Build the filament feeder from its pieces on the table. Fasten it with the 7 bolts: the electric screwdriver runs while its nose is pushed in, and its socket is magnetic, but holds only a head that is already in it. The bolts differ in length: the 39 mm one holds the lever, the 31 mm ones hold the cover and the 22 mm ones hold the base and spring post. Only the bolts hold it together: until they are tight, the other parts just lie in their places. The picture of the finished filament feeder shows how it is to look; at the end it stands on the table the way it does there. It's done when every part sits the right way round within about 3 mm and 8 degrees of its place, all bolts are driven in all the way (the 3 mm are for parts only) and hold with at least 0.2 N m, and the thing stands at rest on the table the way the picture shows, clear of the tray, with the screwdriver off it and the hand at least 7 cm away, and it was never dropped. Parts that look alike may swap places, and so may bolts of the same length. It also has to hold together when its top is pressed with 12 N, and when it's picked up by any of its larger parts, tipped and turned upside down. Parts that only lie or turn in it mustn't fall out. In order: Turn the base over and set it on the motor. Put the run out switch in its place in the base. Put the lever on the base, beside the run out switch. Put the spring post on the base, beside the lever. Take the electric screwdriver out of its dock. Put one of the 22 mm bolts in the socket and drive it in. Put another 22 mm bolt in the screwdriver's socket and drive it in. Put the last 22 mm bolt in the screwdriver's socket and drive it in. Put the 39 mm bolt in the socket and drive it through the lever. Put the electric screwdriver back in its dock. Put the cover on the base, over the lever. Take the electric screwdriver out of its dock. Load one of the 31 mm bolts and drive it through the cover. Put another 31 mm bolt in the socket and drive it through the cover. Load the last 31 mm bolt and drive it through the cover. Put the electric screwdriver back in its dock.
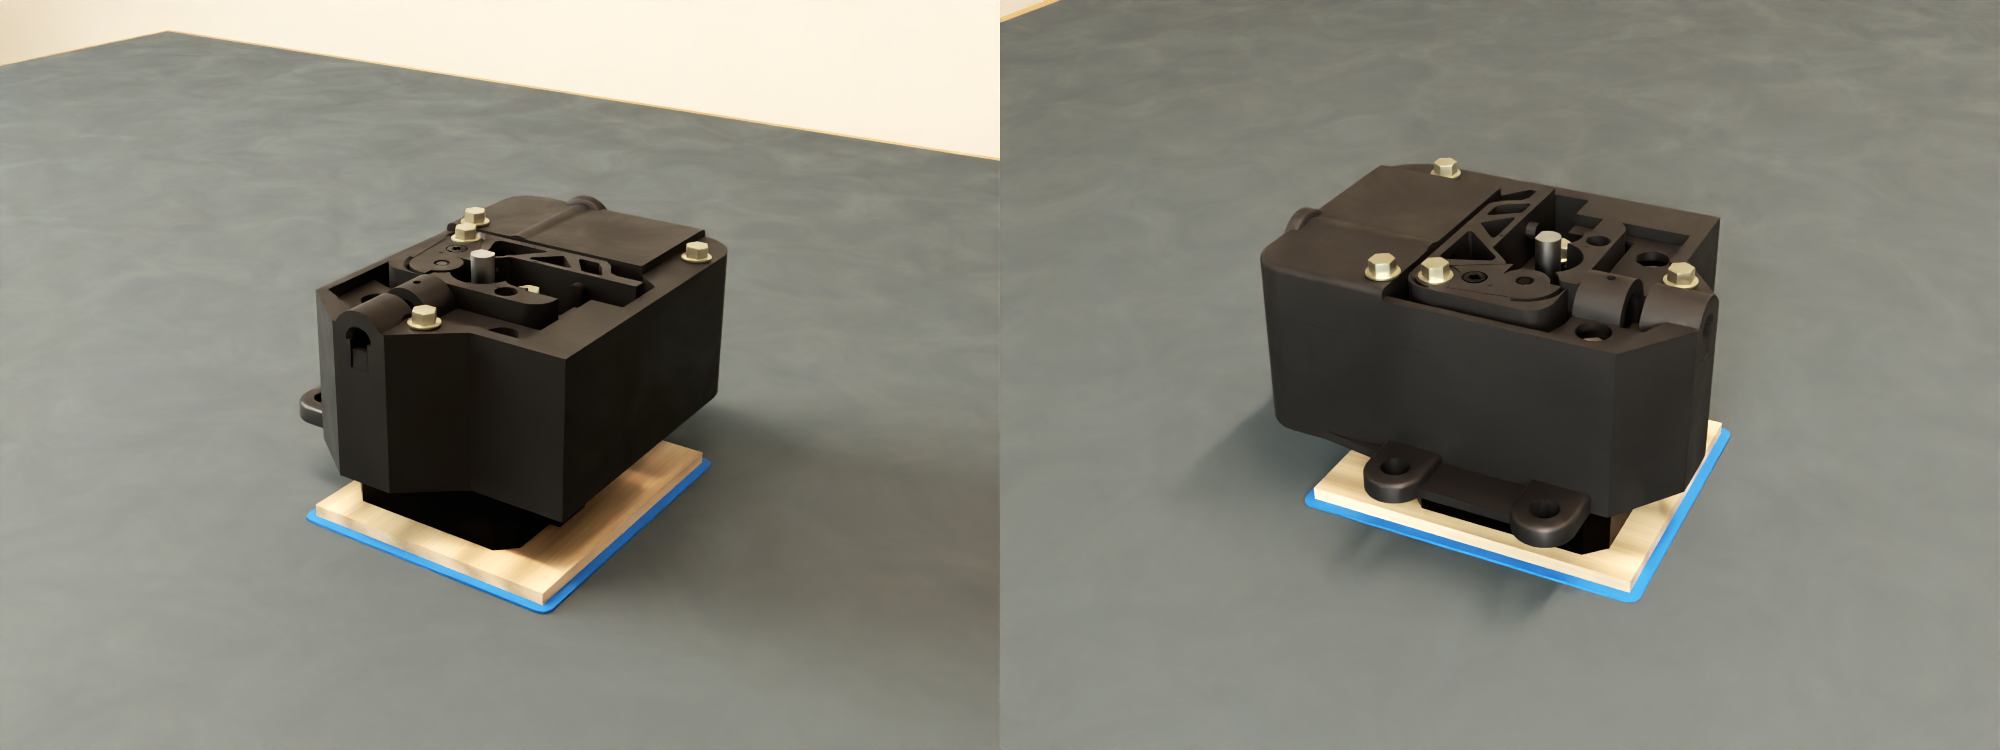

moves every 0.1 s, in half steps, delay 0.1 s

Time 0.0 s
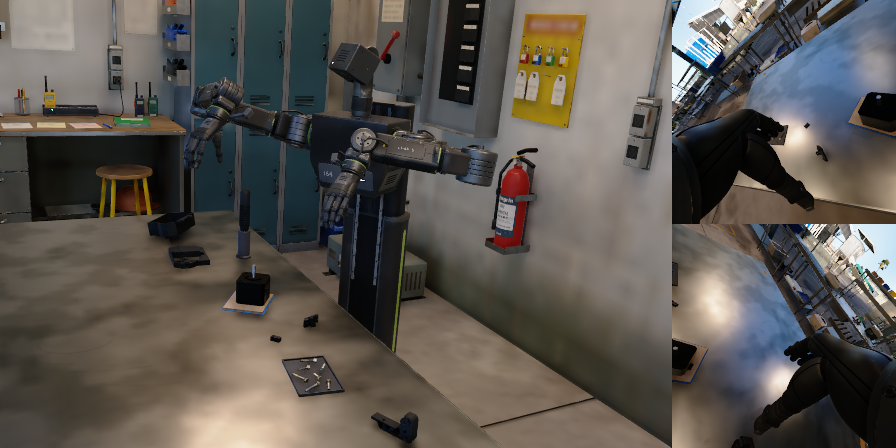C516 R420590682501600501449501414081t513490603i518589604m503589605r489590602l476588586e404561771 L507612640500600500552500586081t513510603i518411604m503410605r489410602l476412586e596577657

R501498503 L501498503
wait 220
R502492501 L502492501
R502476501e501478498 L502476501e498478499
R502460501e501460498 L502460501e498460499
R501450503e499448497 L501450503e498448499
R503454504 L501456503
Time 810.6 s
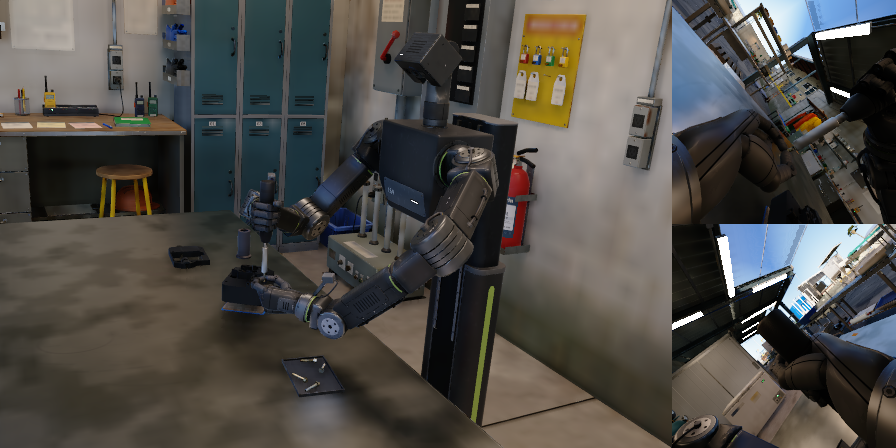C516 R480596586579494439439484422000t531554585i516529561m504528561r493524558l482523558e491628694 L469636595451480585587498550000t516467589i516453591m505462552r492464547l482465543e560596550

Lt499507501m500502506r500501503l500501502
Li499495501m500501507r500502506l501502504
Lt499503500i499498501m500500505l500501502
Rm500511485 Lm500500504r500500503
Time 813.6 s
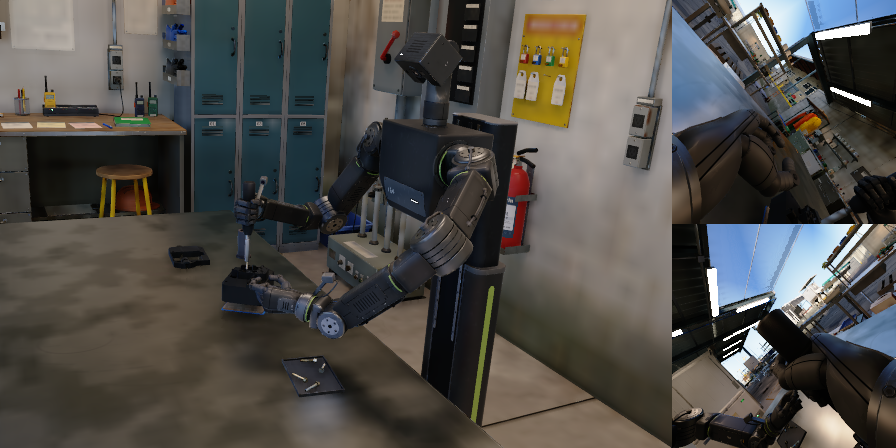C516 R461610641565493424424483437000t530554585i516529561m505528561r493524558l482523557e505637737 L469636595451480585587498550008t514476590i515445592m505464562r492466555l482467550e560596550

hold
Rm500511486
Rr499513485
Rm499511486
hold
hold
hold
hold
hold
Rr498513484
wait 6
Ri502509482
hold
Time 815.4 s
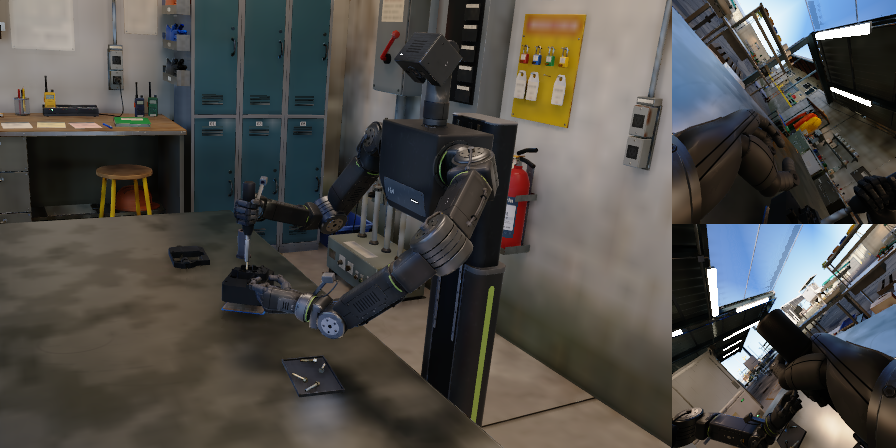C516 R461610641565493424424483437000t531554585i517529561m504528561r493524558l482523557e505637737 L469636595451480585587498550008t514476590i515445592m505464562r492466555l482467550e560596550

hold
hold
hold
hold
hold
hold
hold
hold
hold
hold
hold
Ri501509482
Rm500511486
hold
hold
hold
hold
hold
hold
Rl499511480
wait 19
Rr498512483
Ri502509482
hold
hold
hold
Rr499513484
hold
hold
hold
hold
Ri501509482
hold
hold
hold
hold
hold
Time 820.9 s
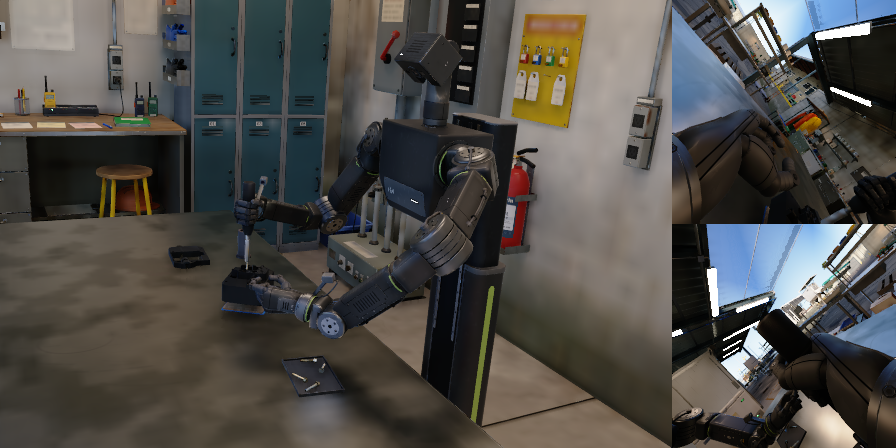C516 R461610641565493424424483437000t531554585i516529561m505528561r493524558l482523557e505637737 L469636595451480585587498550008t514476590i515445592m505464562r492466555l482467550e560596550

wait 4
R502500501
R502502501r498513484
R502504501
R501504503
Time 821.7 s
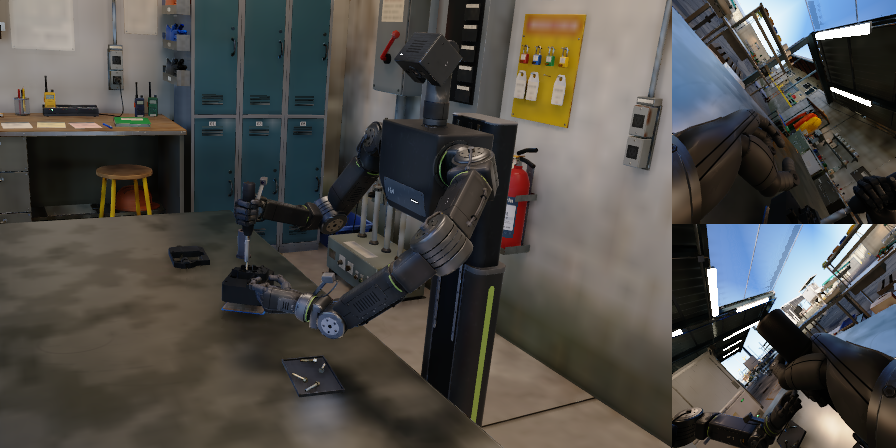C516 R461611641565493424424483437000t531554585i516529561m505528561r493524558l482523557e505637736 L469636595451480585587498550008t514476590i515445592m505464562r492466555l482467550e560596550

hold
R503502504
R504502502
R504502502
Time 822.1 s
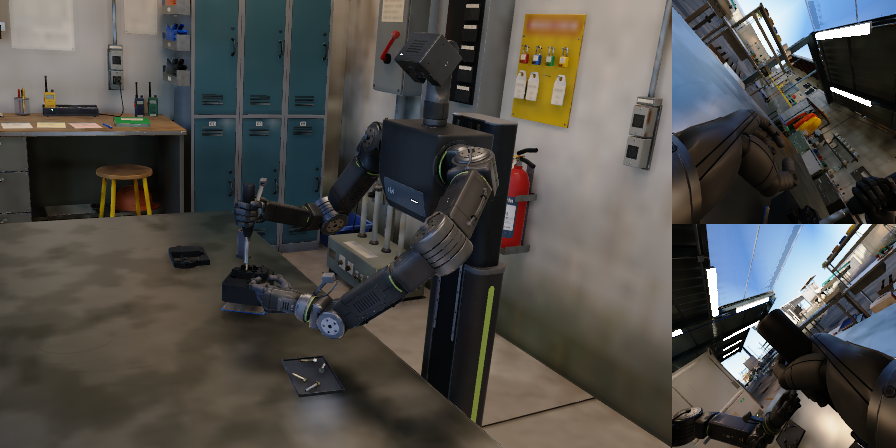C516 R461612641565493424424483437000t531554585i516529561m505528561r493524558l482523557e506637736 L469636595451480585587498550008t514476590i515445592m505464562r492466555l482467550e560596550

R502504501t498508495
R502506501502500501500
R502498501
hold
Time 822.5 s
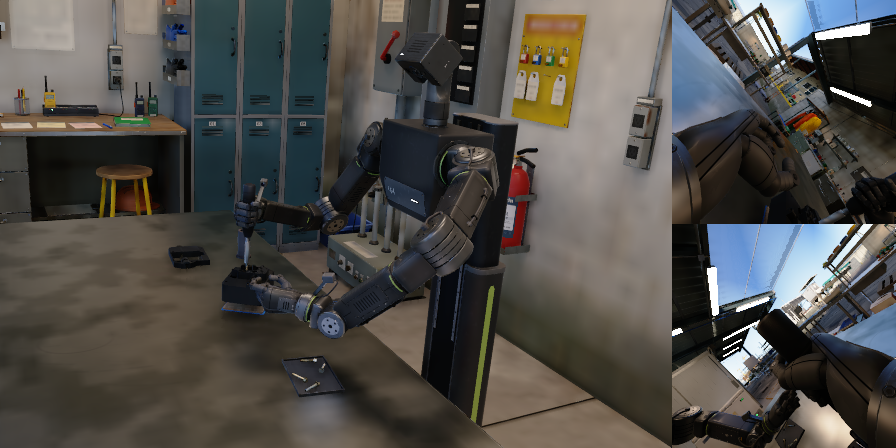C516 R461612641565494424425483437000t531554585i516529561m505528561r493524558l482523557e506637736 L469636595451480585587498550008t514476590i515445592m505464562r492466555l482467550e559596550

hold
hold
hold
hold
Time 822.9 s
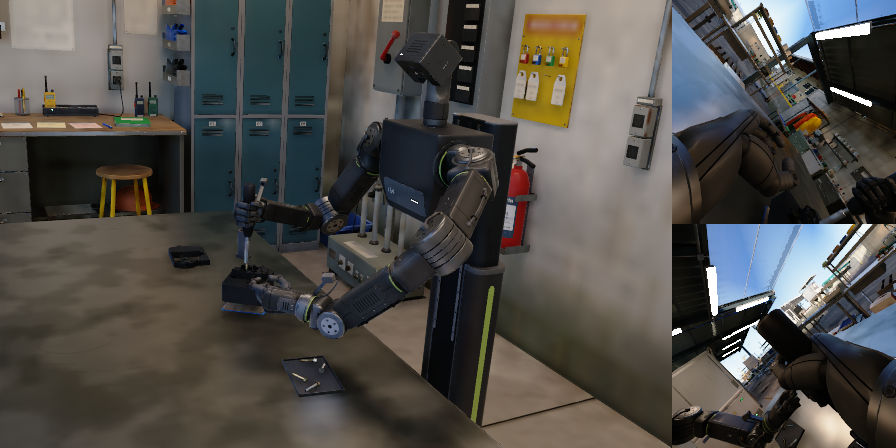C516 R461612641565493424425483437000t531554585i516529561m505528561r493524558l482523557e506637737 L469636595451480585587498550008t514476590i515445592m505464562r492466555l482467550e559596550

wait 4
R502496501
R502494501
R503492499
R503492499
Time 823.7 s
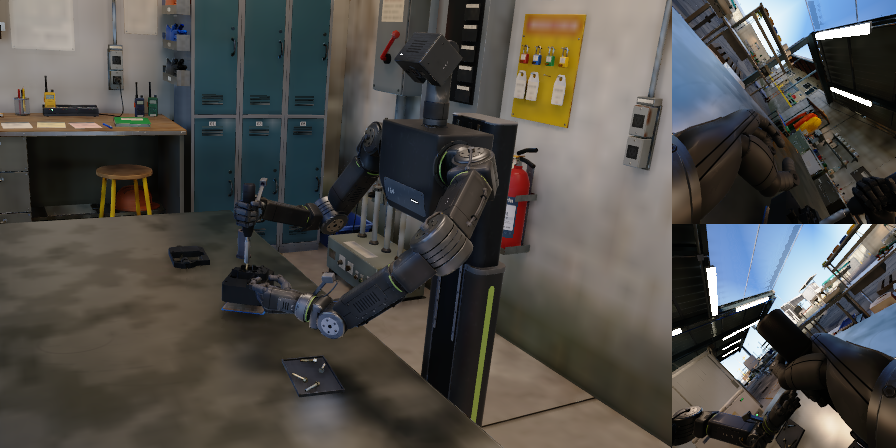C516 R461611641565493424424483437000t531554585i516529561m505528561r493524558l482523557e506637737 L469636595451480585587498550008t514476590i515445592m505464562r492466555l482467550e559596550

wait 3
Ri502509482
hold
Rr499513485
hold
hold
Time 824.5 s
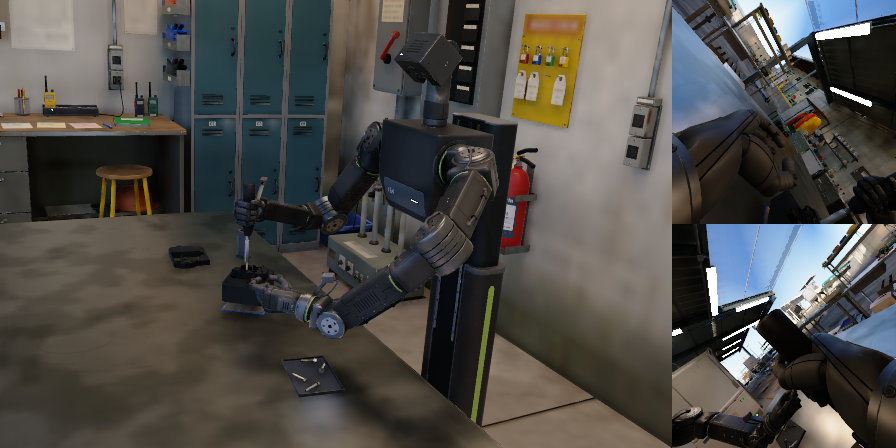C516 R461611641565493424424483437000t531554585i517529561m505528561r493524558l482523557e505637736 L469636595451480585587498550008t514476590i515445592m505464562r492466555l482467550e560596550

hold
R504500502
R504502502i501509482
hold
R502502501
R502502501501500503500
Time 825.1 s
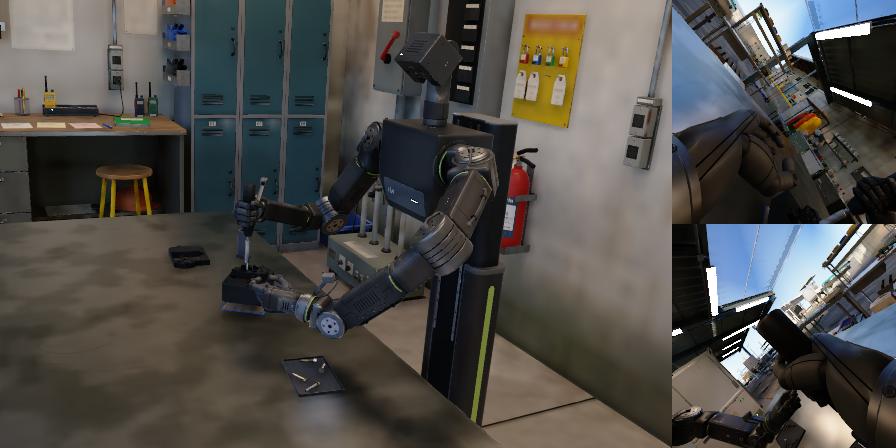C516 R461611641565493424424483437000t531554585i516529561m505528561r493524558l482523557e506637736 L469636595451480585587498550008t514476590i515445592m505464562r492466555l482467550e560596550

R502504501r498513484
R502504501
R502504501
R502506501
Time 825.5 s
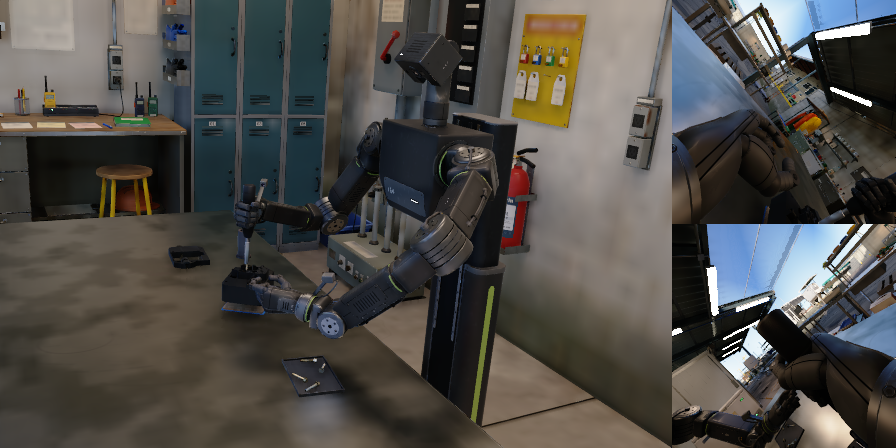C516 R461612641565494424425483437000t531554585i516529561m505528561r493524558l482523557e506637736 L469636595451480585587498550008t514476590i515445592m505464562r492466555l482467550e560596550

R502506501
hold
hold
hold
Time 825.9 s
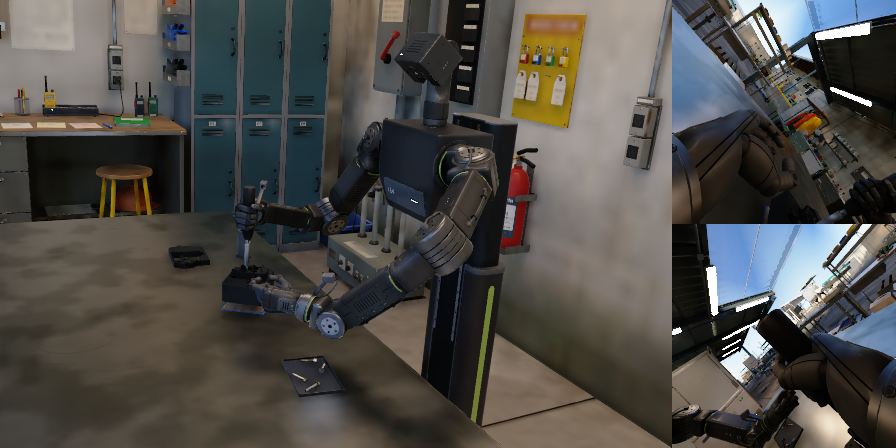C516 R461613641565494424425483437000t531554585i516529561m505528561r493524558l482523557e506638736 L469636595451480585587498550008t514476590i515445592m505464562r492466555l482467550e560596550

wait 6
R504500502
R504504502
R502508501
R502510501
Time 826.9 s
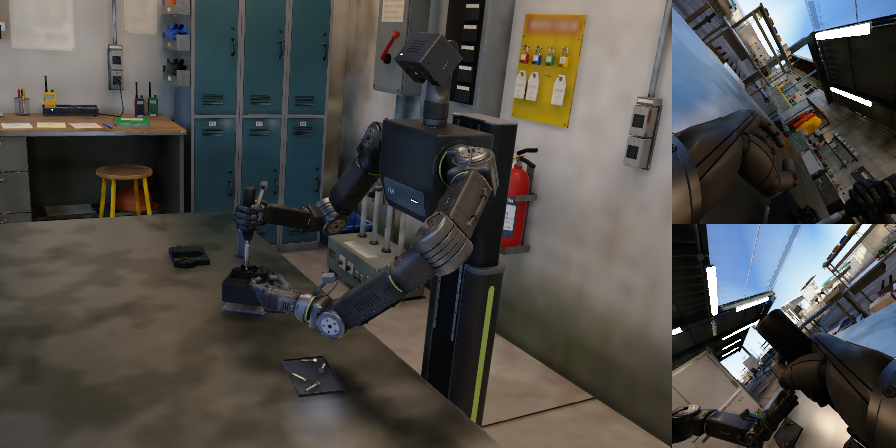C516 R461614641565494424425483437000t531554585i516529561m505528561r493524558l482523557e507638736 L469636595451480585587498550008t514476590i515445592m505464562r492466555l482467550e560596550

R502512501
R502512501
R502512501
R502512501
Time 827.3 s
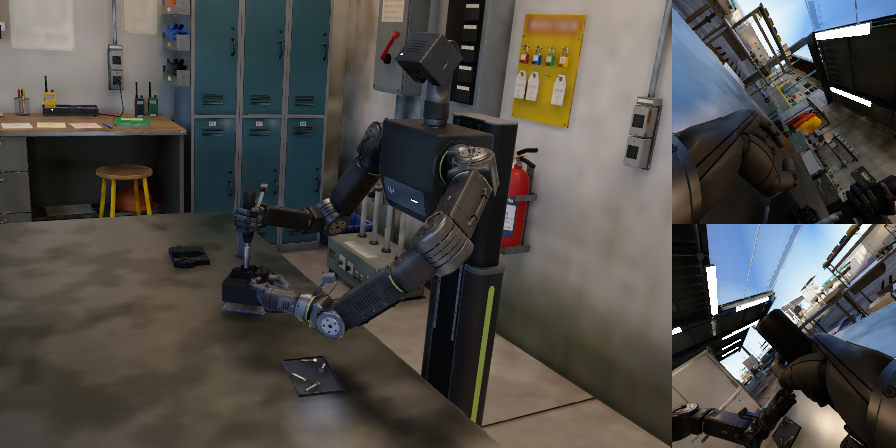C516 R461616641565494424425482437000t531554585i516529561m505528561r493524558l482523557e507638735 L469636595451480585587498550008t514476590i515445592m505464562r492466555l482467550e559596550

hold
Rt497509495
hold
R501506503
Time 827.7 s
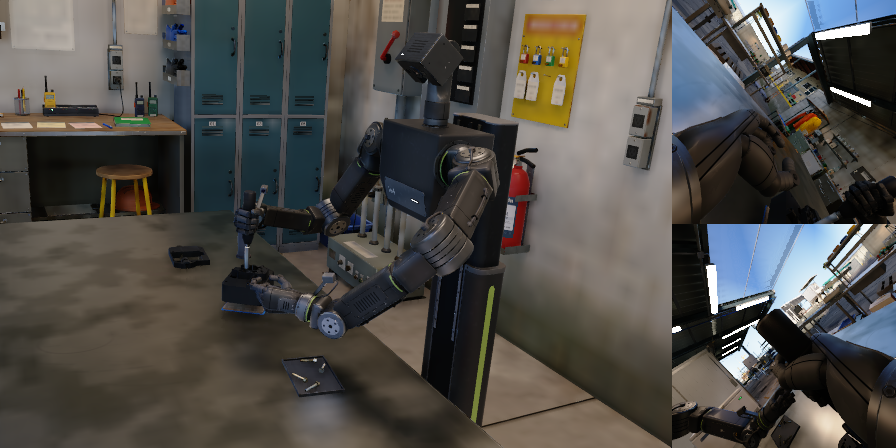C516 R462617640565495424425482437000t531554586i516529561m505528561r493524558l482523557e507638735 L469636595451480585587498550008t514476590i515445592m505464562r492466555l482467550e559596550

hold
R501508503
hold
hold
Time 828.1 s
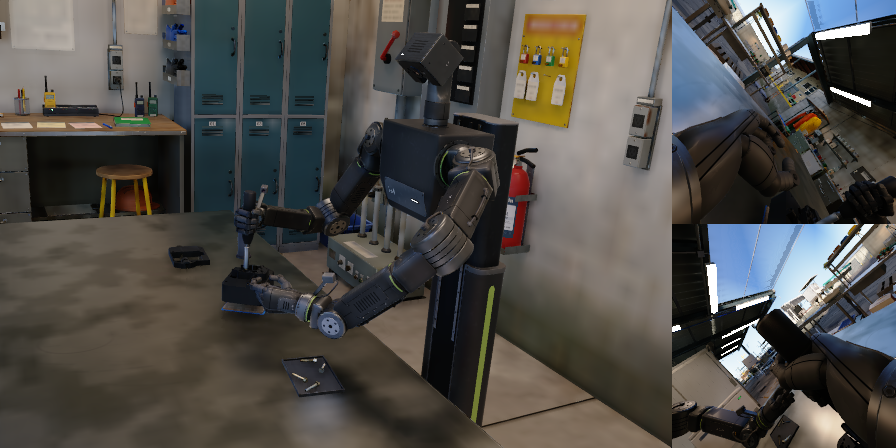C516 R462617641565495424425482437000t531554586i516529561m505528561r493524558l482523557e507638735 L469636595451480585587498550008t514476590i515445592m505464562r492466555l482467550e559596550

R499508502
R499508502
hold
Rm500511485l498511480
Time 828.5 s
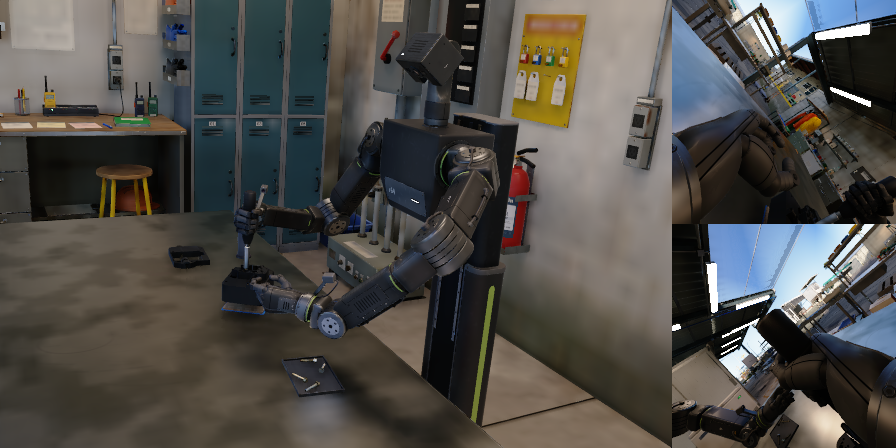C516 R462617641565496424425482436000t531554586i516529561m505528561r493524558l483523558e507638735 L469636595451480585587498550008t514476590i515445592m505464562r492466555l482467550e559596550

hold
hold
hold
hold
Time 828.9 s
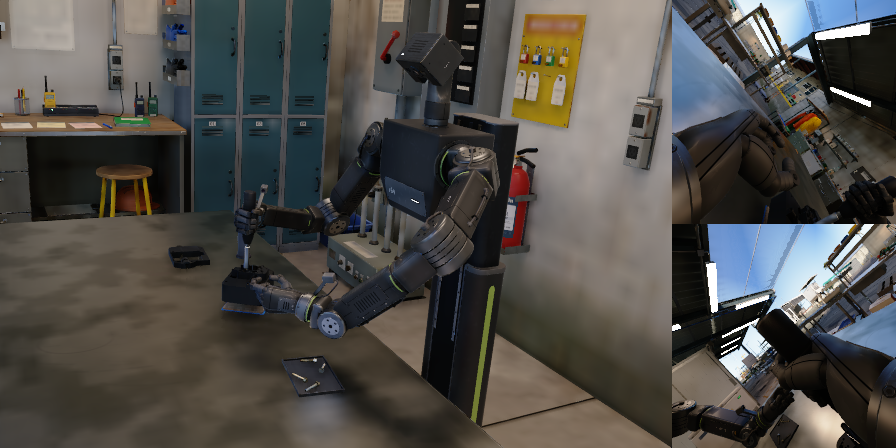C516 R462617641565496424425482436000t531554586i516529561m505527561r493524558l482523558e507638735 L469636595451480585587498550008t514476590i515445592m505464562r492466555l482467550e559596550

Rt498509494
hold
Rm499511485l499511480
hold
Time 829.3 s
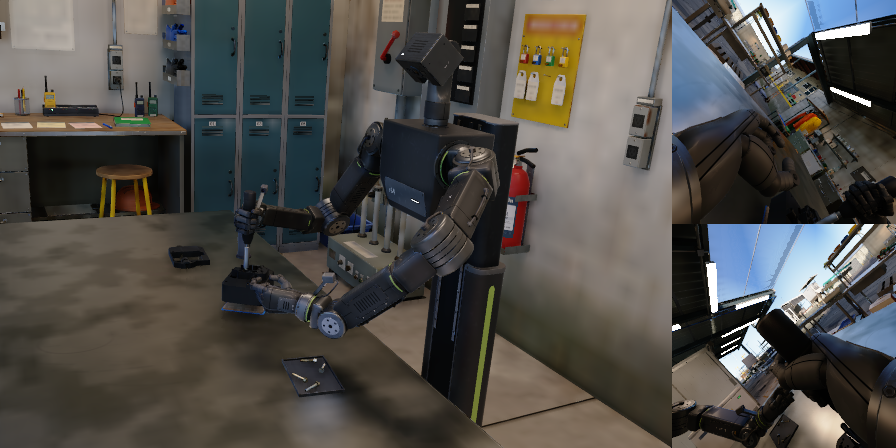C516 R462617641565496424425482436000t531554586i516529561m505527561r493524558l482523558e507638735 L469636595451480585587498550008t514476590i515445592m505464562r492466555l482467550e559596550

hold
hold
hold
hold
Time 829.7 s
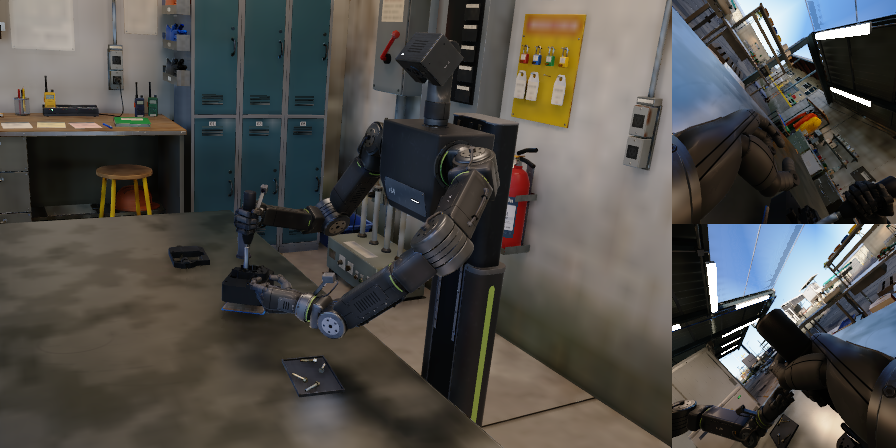C516 R462617641565496424425482436000t531554586i516529561m505527561r493524558l482523558e507638735 L469636595451480585587498550008t514476590i515445592m505464562r492466555l482467550e559596550

hold
hold
hold
R501510503
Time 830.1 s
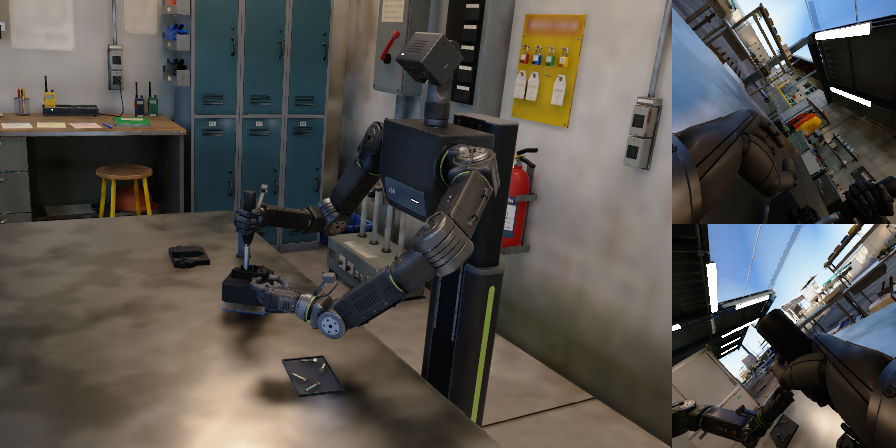C516 R462617641565496424425482436000t531554586i517529561m505527561r493524558l482523558e507638735 L469636595451480585587498550008t514476590i515445592m505464562r492466555l482467550e559596550

Rr498513483
hold
R499508502
hold
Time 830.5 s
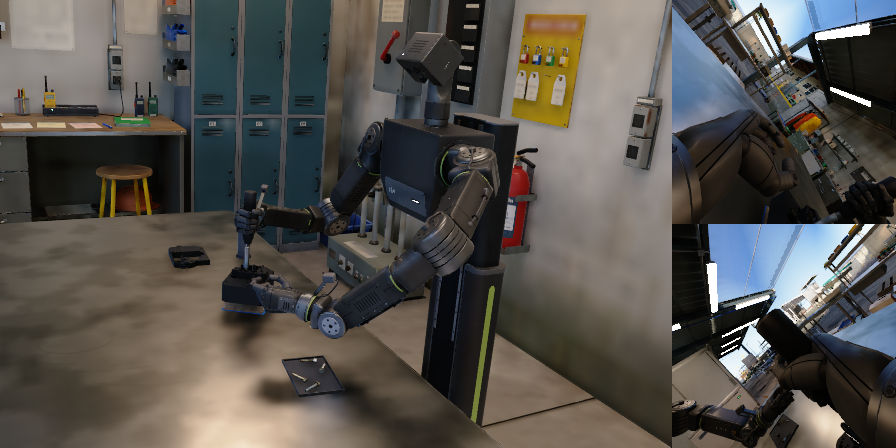C516 R462617641565496424425482436000t531554586i517529561m505527561r493524558l482523558e507638735 L469636595451480585587498550008t514476590i515445592m505464562r492466555l482467550e559596550

hold
hold
hold
hold
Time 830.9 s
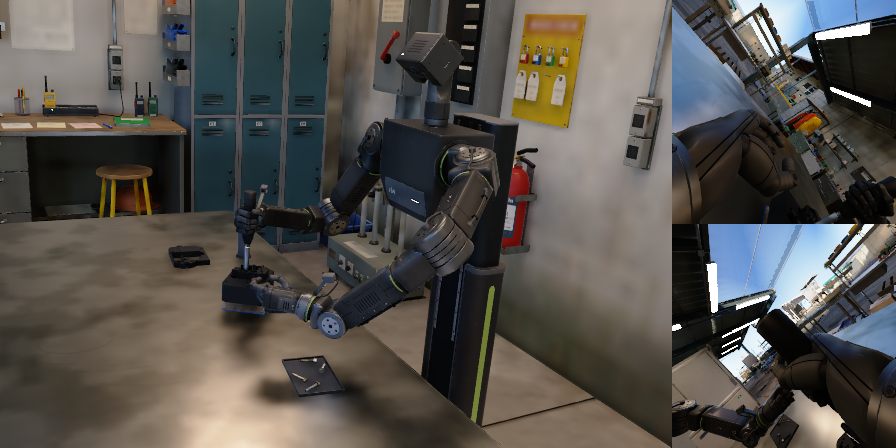C516 R462617641565496424425482436000t531554586i517529561m505527561r493523558l482523558e507638735 L469636595451480585587498550008t514476590i515445592m505464562r492466555l482467550e559596550

hold
R499510502
hold
hold
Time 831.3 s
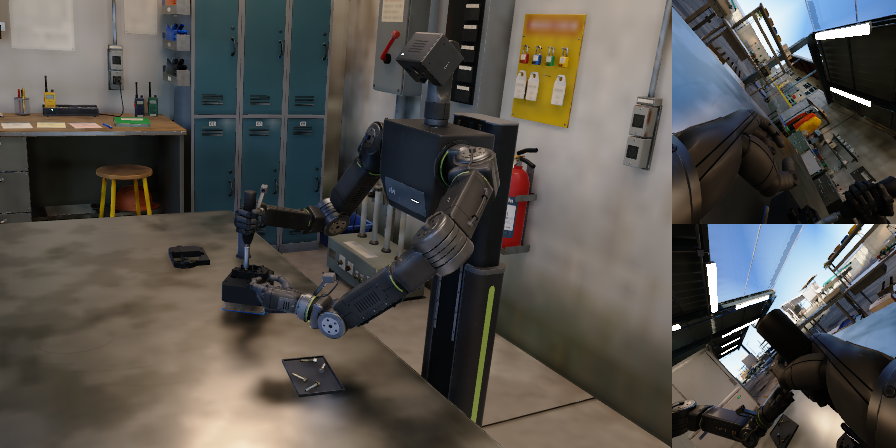C516 R462617641565496424425482436000t531554586i517529561m505527561r493523558l482523558e507638735 L469636595451480585587498550008t514476590i515445592m505464562r492466555l482467550e559596550

R499508502r499513483
Rl499511479
hold
hold
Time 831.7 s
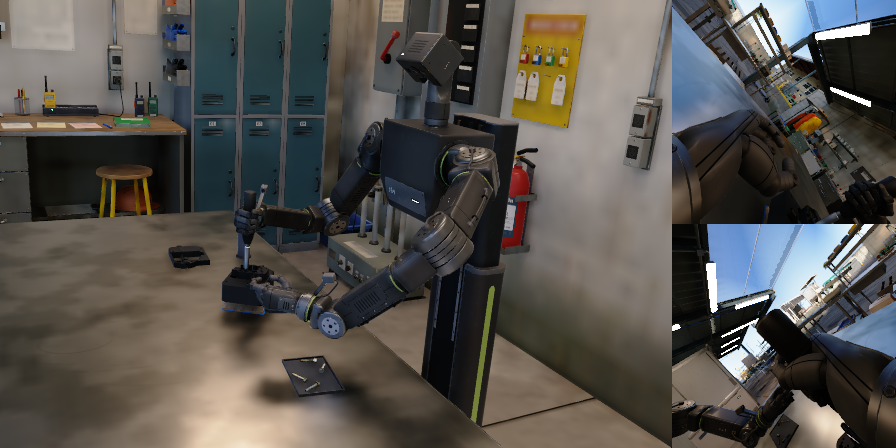C516 R462617640565496424425482436000t531554586i517529561m505527561r493523558l482523558e507638735 L469636595451480585587498550008t514476590i515445592m505464562r492466555l482467550e559596550

hold
Ri500509482
Re548542423
hold
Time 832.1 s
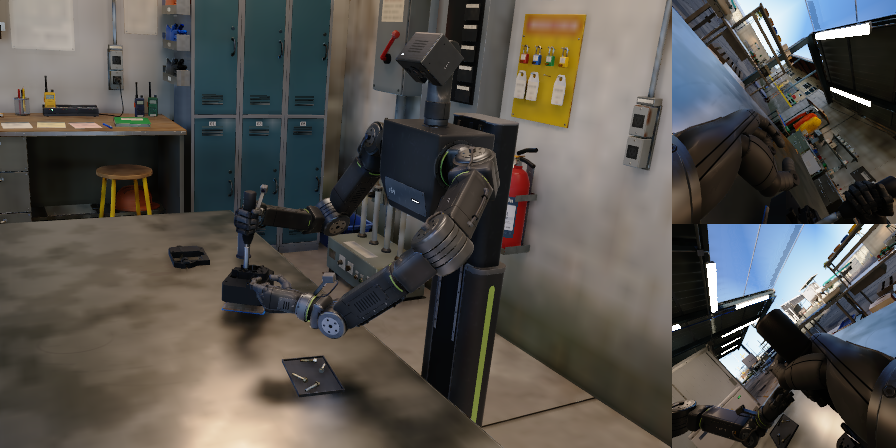C516 R462617641565496424425482436000t531554586i516529561m505527561r493523558l482523558e507638735 L469636595451480585587498550008t514476590i515445592m505464562r492466555l482467550e559596550

Rt497509494
Rr498513483
Ri501509481m500511485
R499508502
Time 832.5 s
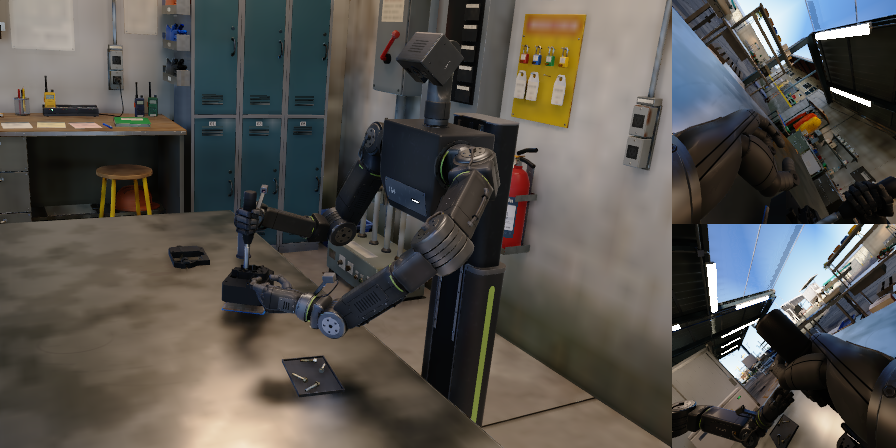C516 R462617641565496424425482437000t531554586i516529561m504527561r493523558l482523558e512643726 L469636595451480585587498550008t514476590i515445592m505464562r492466555l482467550e559596550

hold
R501510503
hold
R499508502
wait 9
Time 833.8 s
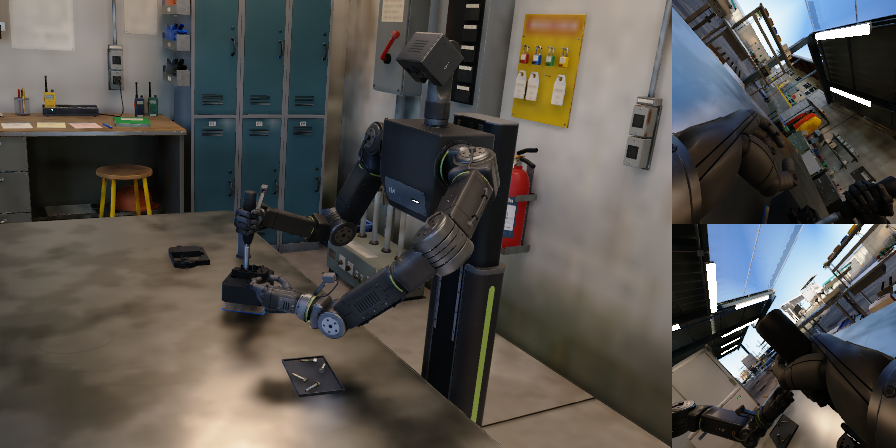C516 R462617640565496424425482437000t531554586i516529561m505527561r493523558l482523558e512643726 L469636595451480585587498550008t514476590i515445592m505464562r492466555l482467550e559596550

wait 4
Re511506487
Rm499511485
hold
hold
R500502504
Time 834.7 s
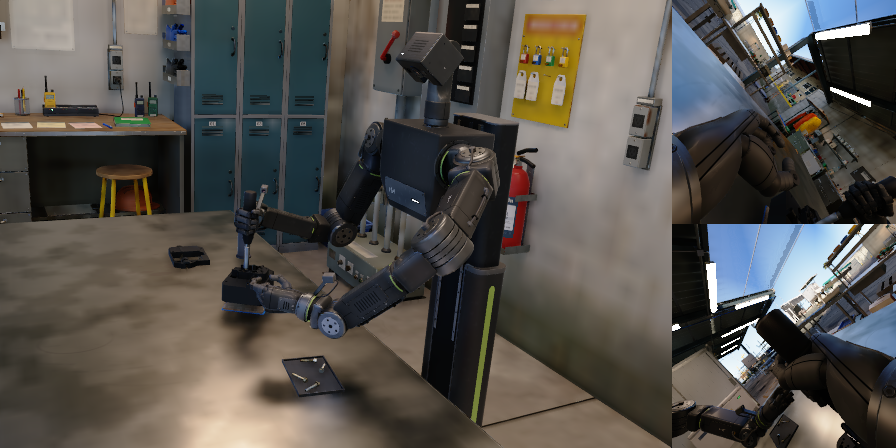C516 R462617640565496424425482437000t531554586i516529561m504527561r493523558l482523558e513643725 L469636595451480585587498550008t514476590i515445592m505464562r492466555l482467550e559596550

R500494504i502509481r498513484
R501478503
R501462503
R502452501
